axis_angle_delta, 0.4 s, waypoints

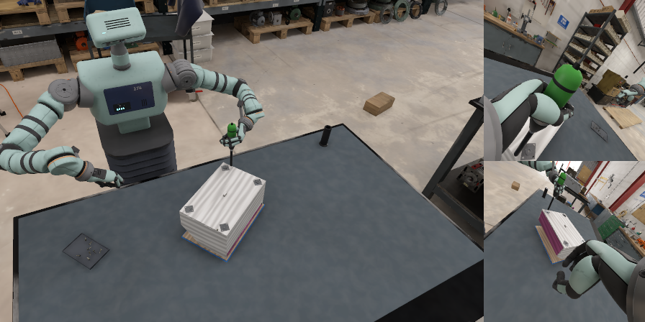R 469 -151 297, -19 8 -98, 36 93 1, 4, tips 15 27 91, 15 51 92, 6 36 62. L 403 278 312, -8 -97 -24, -100 7 6, 0, tips 13 -35 102, 17 -40 104, 4 -38 102. Base. Camera 1314 -112 1151, -64 34 -69, 42 90 5

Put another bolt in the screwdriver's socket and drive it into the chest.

right position: 0.0 0.0 0.0; rotation: 0.99 0.15 -0.08 0.1; gripper: 0.4; thumb: 0.0 0.1 -0.1; index: 0.0 0.0 0.0; middle: 0.0 0.0 0.0
left position: 0.1 0.0 -0.2; rotation: -0.95 0.28 -0.12 0.4; thumb: 0.6 -1.8 -0.8; index: -0.2 2.1 -1.3; middle: 0.0 0.1 -0.1
base: 0.0 0.0 0.0
